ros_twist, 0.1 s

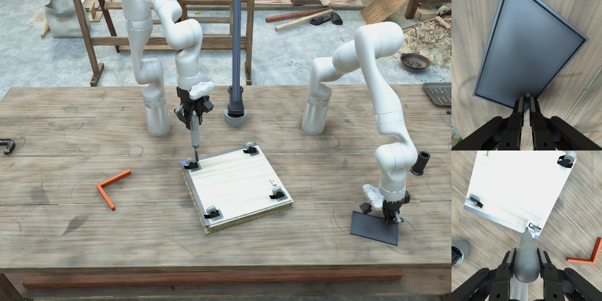R 310 -154 1004, 2 3 -100, 68 -73 -1, 34. L 562 487 791, -4 24 -97, -98 -18 0, 8. Camera 1311 -56 1812, -73 1 -69, 1 100 0

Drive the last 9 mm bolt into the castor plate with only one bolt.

right_twist: {linear: {x: -0.002, y: 0.013, z: -0.001}, angular: {x: 0.00, y: 0.00, z: 0.00}}
right_gripper: {position: 0.025}
left_twist: {linear: {x: 0.000, y: 0.000, z: 0.000}, angular: {x: 0.00, y: 0.00, z: 0.00}}
left_gripper: {position: 0.009}
